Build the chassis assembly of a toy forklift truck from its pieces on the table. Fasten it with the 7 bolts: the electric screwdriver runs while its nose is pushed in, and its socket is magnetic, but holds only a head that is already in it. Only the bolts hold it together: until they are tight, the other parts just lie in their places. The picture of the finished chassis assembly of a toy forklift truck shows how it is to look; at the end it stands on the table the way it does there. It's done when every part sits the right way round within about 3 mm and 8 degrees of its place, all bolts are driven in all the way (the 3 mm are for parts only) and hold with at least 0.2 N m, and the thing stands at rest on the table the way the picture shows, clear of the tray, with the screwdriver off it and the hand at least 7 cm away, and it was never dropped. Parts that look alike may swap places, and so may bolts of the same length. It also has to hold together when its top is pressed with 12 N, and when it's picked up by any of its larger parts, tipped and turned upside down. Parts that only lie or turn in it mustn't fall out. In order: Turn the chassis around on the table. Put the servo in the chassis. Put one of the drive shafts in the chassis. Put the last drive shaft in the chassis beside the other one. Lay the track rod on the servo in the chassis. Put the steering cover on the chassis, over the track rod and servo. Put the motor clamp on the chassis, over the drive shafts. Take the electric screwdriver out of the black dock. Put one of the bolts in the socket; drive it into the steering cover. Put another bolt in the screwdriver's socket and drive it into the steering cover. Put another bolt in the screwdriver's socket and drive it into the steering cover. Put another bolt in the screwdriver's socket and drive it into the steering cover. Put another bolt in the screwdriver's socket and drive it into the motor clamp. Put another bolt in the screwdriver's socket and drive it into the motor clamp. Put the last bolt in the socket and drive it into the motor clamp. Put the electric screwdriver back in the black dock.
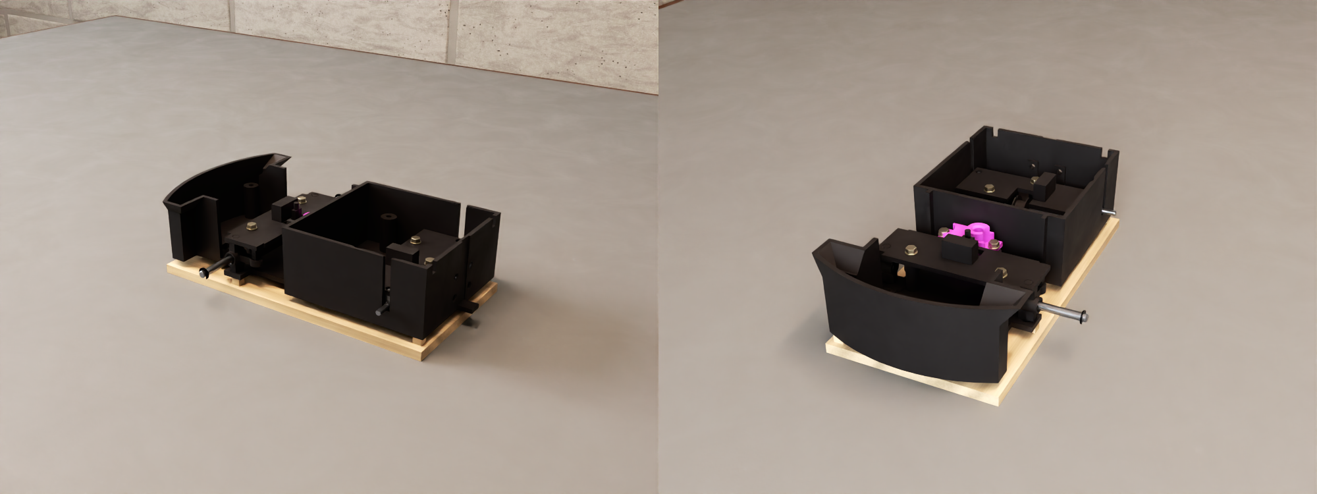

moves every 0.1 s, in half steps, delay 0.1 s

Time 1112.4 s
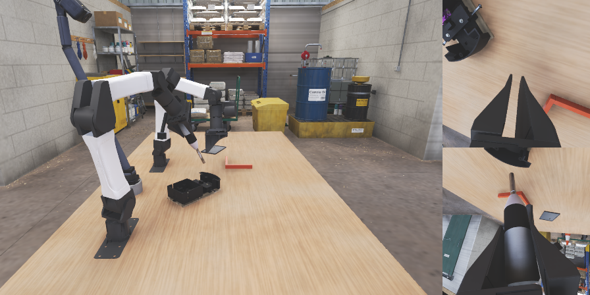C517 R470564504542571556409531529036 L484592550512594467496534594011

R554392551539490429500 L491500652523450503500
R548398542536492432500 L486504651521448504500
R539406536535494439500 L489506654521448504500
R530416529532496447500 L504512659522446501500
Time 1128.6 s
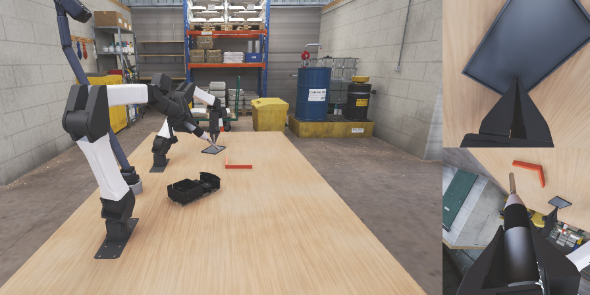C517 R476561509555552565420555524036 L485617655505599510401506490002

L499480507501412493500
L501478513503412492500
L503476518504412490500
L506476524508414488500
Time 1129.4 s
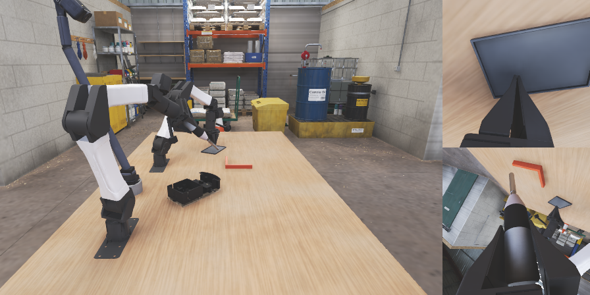C517 R476561509555552565420555524036 L487616655504599509430509429002

L495516513504474500500
L491530510502482504500
L492534508500488504500
L492536506
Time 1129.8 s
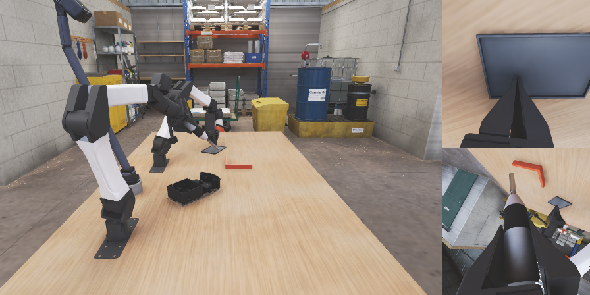C517 R476561509555552565420555524036 L487618655503600509438509422002

L491534504498494505500
hold
hold
hold
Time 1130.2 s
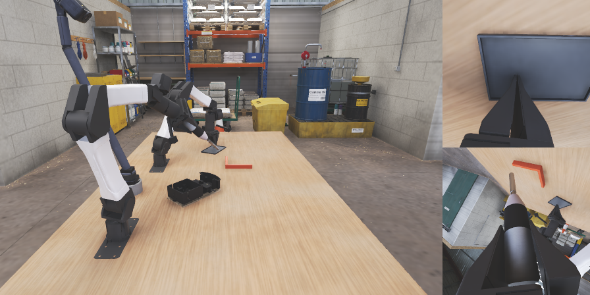C517 R476561509555552565420555524036 L487619655503600509439509421002

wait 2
L493524503500496504510
L497512503499498503500
L503498503502500499500
L506494504
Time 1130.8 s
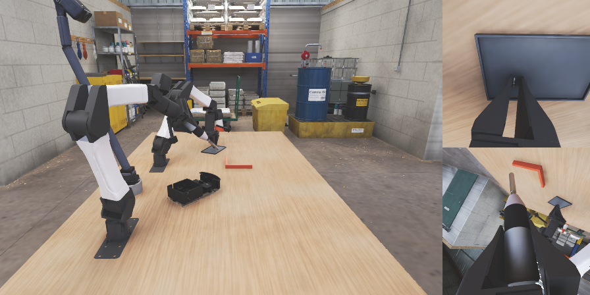C517 R476561509555552565420555524036 L487619654503600508439508421012

hold
hold
L503496507
hold
hold
hold
R515424509
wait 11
L502494506
L500476500502504499500
L499458492502508499500
L500446485501520497500
L503436481503534497500
L504430479504552494500
L503428477507568495500
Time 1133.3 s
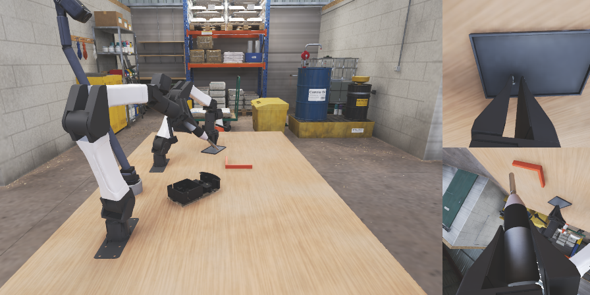C517 R476561509555552565420555524036 L486617652502600507434507425012

L503434471507582495500
L500442465507590497500
L498448464506596498500
L495452467506600498500
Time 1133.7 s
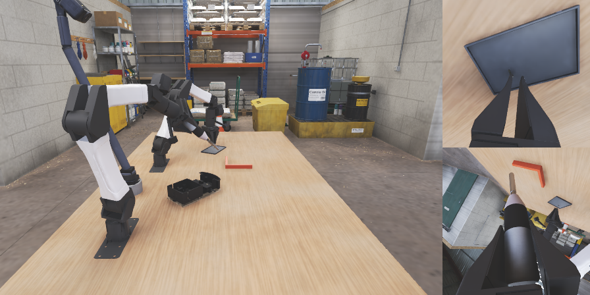C517 R476561509555552565420555524036 L486612650504600508414508450012

L494454475507602497500
L491456480507602497500
L490460482508602499500
L489462485508604499503
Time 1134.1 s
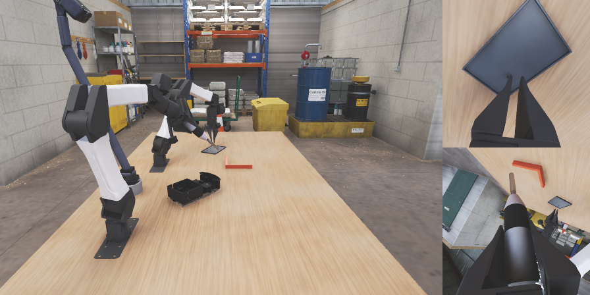C517 R476561509555552565420555524036 L484609647506600507401506490012

L491466489506604498500
L492474491506604498497
L491480495504604498500
L492490497503604501500
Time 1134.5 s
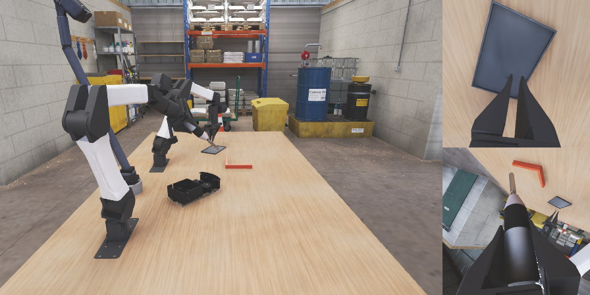C517 R476561509555552565420555524036 L482608646507600506408504539012

L494498501501604502500
L497506503499604503500
L499508507499604503500
L502510510499602503503
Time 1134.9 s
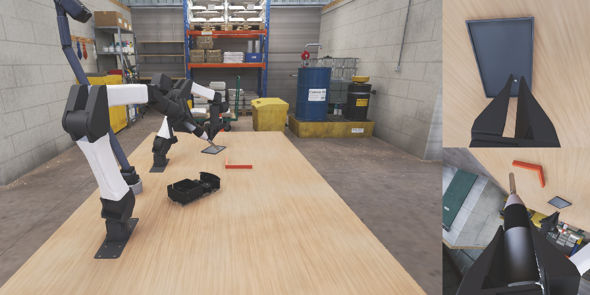C517 R476561509555552565420555524036 L480608646508600506429502570012

L511512517502602499500
L523514523506602498497
L526516526506604498500
L528522525506604498500
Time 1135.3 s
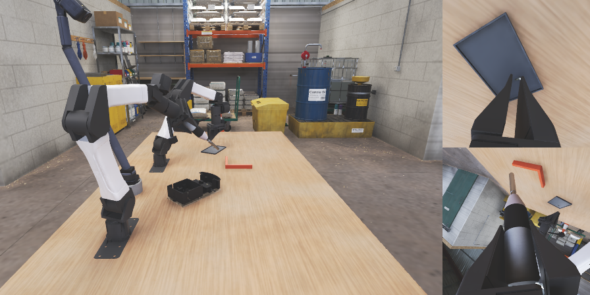C517 R476561509555552565420555524036 L480608648509599504465499594012

L532528523506604498500
L534530523506604498500
L539532520506604498500
L539536516506602498503
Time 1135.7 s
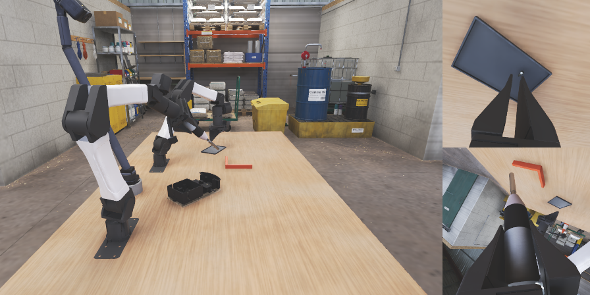C517 R476561509555552565420555524036 L483609652511599504508495600012

L539540510504594498500
L535544505502586499497
L531542502500570500500
L526540500498554501500
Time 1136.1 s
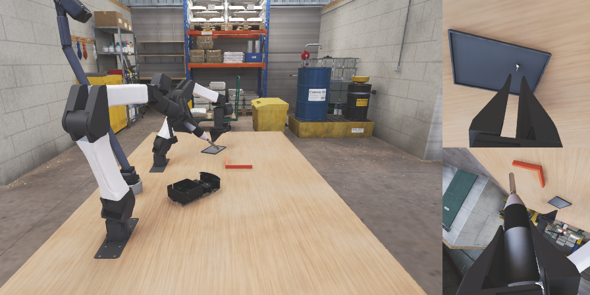C517 R476561509555552565420555524036 L486611653512599503546492588012

L520536496
L516532496496524500500
L512528493
hold
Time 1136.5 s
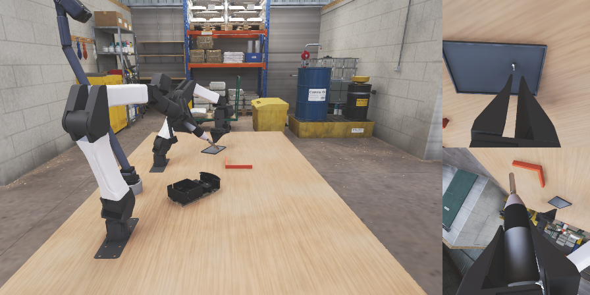C517 R475561509555552565420555524036 L488612654512599503560491580012

L509526492496508500503
hold
L509526490494506501497
L509526490
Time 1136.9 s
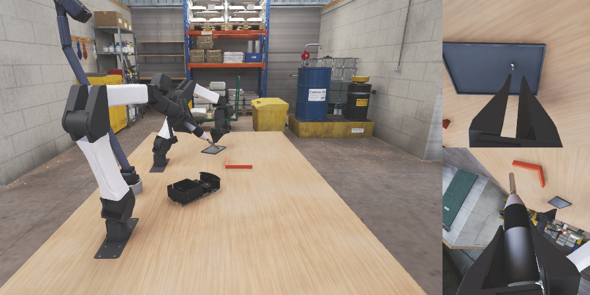C517 R475561509555552565420555524036 L488613654512599502561491579015

L509526490494504501497
hold
hold
hold
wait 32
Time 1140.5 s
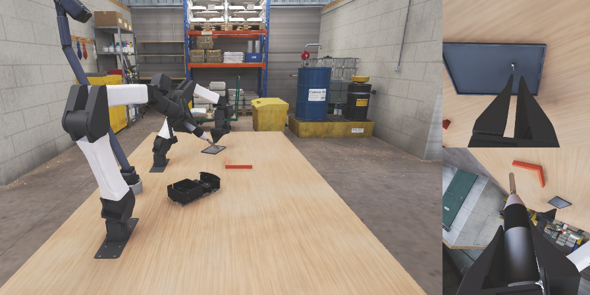C517 R475561509555552565420555524036 L488613654512599502561491579010

L507526495498490501500
L502532499501476502500
L501540497501468502500
L498548494499466503500
L497552493498470505500
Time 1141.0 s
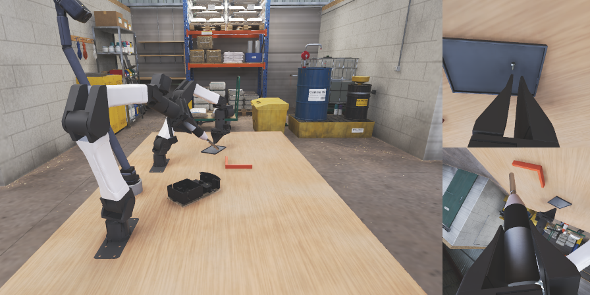C517 R475561509555552565420555524036 L488614654513599504555490583010

L497552493
L499546494499484507500
L498538494
L498532496
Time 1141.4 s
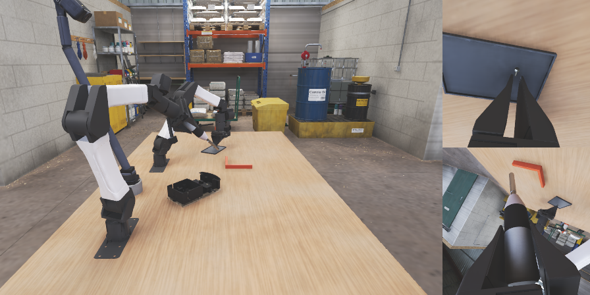C517 R475561509555552565420555524036 L488618653512599503546492588010

hold
hold
hold
hold
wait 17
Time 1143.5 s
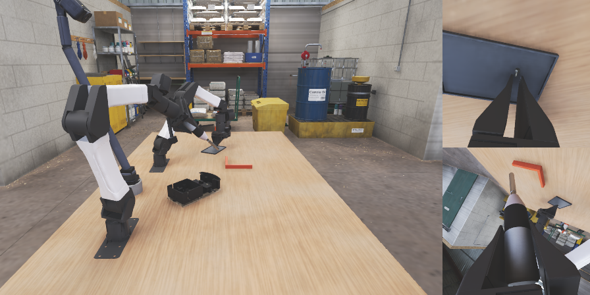C517 R475561509555552565420555524036 L488618653512599503545492589010

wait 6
L501514497499500503500
L506502498498504496500
L507496497498506494500
L509496496
L509498496498508494500
L511498495
L507498497
L504498498501502497500
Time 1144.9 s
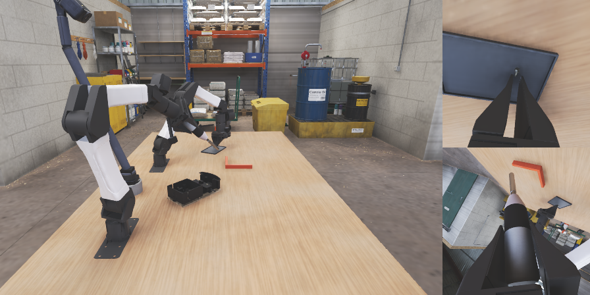C517 R475561509555552565420555523036 L489618653512599503546492588010

L502496499502500499500
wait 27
L502500499
L498510496496500502500
L497520493495500504500
L497526493493500505500
L497528493
L497530493492500508500
L497530493
hold
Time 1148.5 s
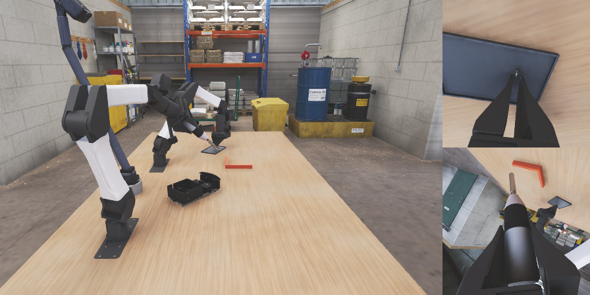C517 R475561509555552565420555523036 L488620653511599502547493588010

hold
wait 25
L500518496495500504497
L501506497498500501500
L501496497500500500497
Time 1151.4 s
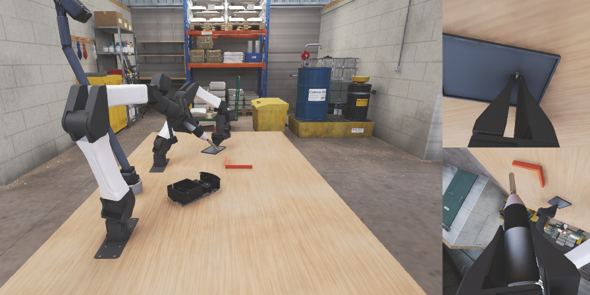C517 R475561509555552566420555523036 L488620653511599502547493588006

L499494498
hold
hold
hold
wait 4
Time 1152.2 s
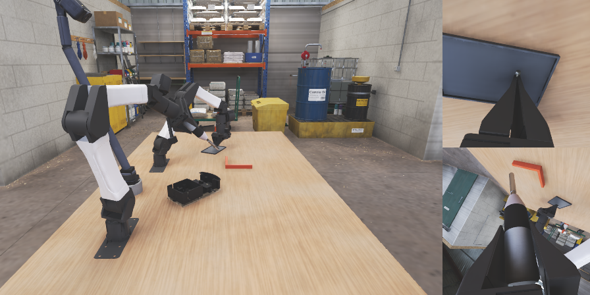C517 R475561509555552566420555523036 L488619653511599502547493588002

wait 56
L499490494499498498500
L500474489496494495500
L504456479492490492500
L513442464489482489500
L530428448486476487500
L550416429483470481500
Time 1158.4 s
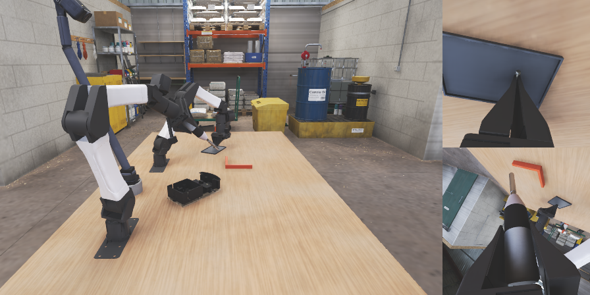C517 R475561509555552566420555523036 L488619652510599500545495589002

L566414405478468479500
L572420383474466479500
L567430367466462482500
L562436361463460485500
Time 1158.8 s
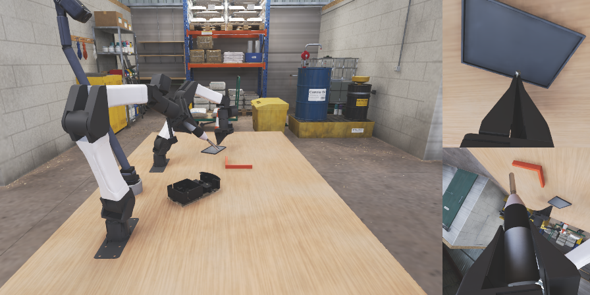C517 R475561509555552566420555523036 L496611640518598494532500595002

L559436358460458489500
L556434357459458491500
L554434355459460491500
L546434352458460494500
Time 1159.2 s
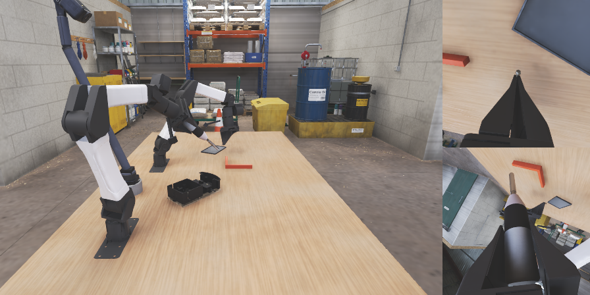C517 R475561509555552566420555523036 L503607624521596482520513597002

L538436349456460499500
L529440349454460504500
L520446348452462510500
L511450352452462516500
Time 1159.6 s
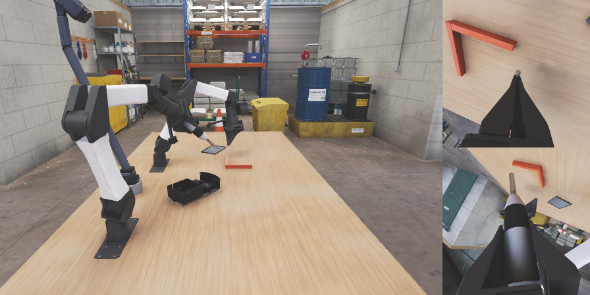C517 R475561509555552566420555523036 L509603604525592470505530595002

L506450354451464518500
L506448354452464520500
L505444352452466520500
L502438351453466522500
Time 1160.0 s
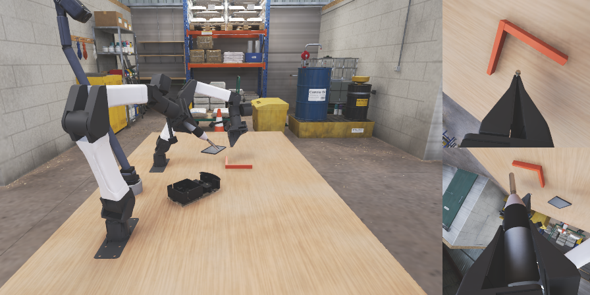C517 R475561509555552566420555523036 L512599586523587456489547588002

L499434350452468525500
L493434351453468527500
L491434352452470531500
L488436353452470536500
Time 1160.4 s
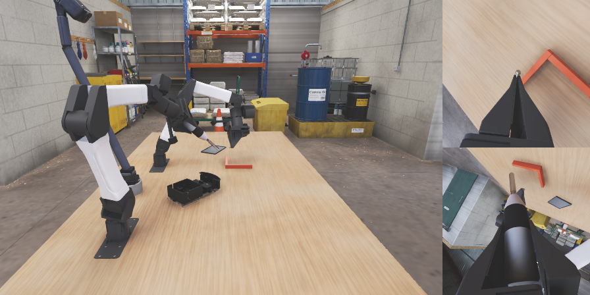C517 R475561509555552566420555523036 L512593563518579441470561573002

L487438356452472540500
L481440363453474544500
L475446369458478544500
L464452380464484543500
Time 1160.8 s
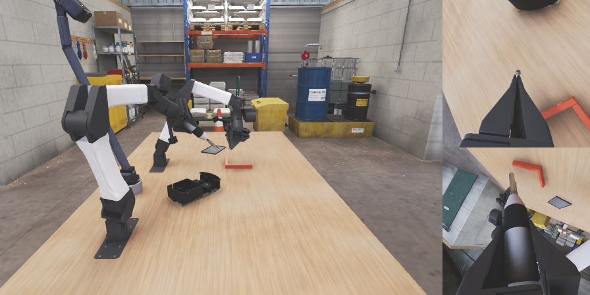C517 R475561509555552566420555523036 L509589545510571430452565559002

L457458394471490538500
L454458417478494529500
L457456440
L467454462
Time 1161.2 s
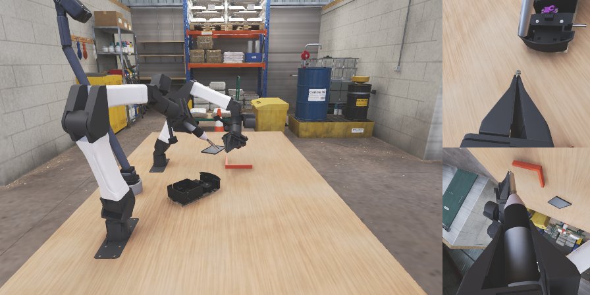C517 R475561509555552566420555523036 L502587528498563422435558549002

L476456475
hold
L493472488491498495500
hold
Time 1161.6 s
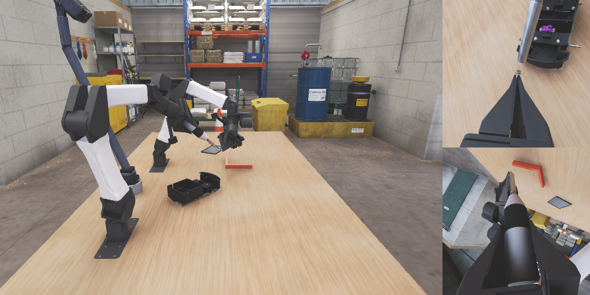C517 R475561509555552566420555523036 L499584526497561421433557547002

hold
hold
hold
hold
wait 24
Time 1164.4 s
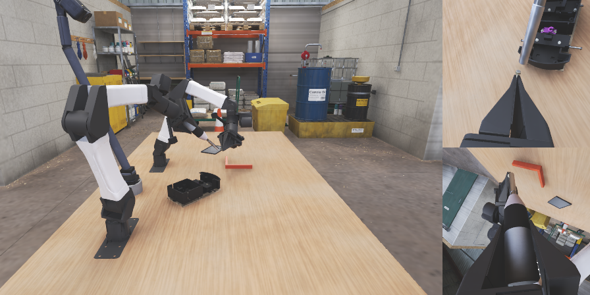C517 R475561509555552566420555523036 L499584525498560420432558546002

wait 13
L493484494496500495500
L491496493500498496500
L488506492504498494500
L485504491
L486500493
L492494497505498491500
